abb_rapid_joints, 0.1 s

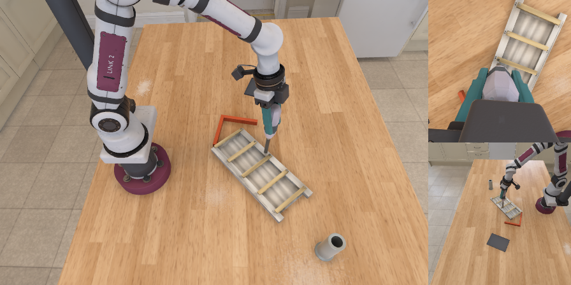R joints -12 18 111 -26 51 42, 393 46 936, 17 -12 -98, -57 -82 0, 33. Camera 282 -392 1489, -7 57 -82, 100 3 -6
MoveAbsJ [-12.1,18.2,110.7,-26.1,50.7,42.0], vmax, fine, tool0;
g_MoveTo 33.1;

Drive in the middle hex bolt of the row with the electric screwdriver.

MoveAbsJ [-11.9,18.3,110.9,-26.0,50.2,42.1], vmax, fine, tool0;
g_MoveTo 23.0;
